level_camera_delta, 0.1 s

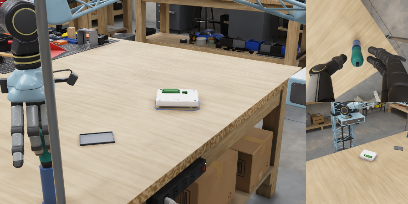R -266 418 843, 3 100 0, 16 -1 -99, 59, tips 0 -42 176, 30 40 178, 0 40 178, -30 122 159. Camera 602, 0 36 93, 100 1 0

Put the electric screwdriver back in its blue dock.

R501457500500500500499t500500500i500500500m500500500r500503497
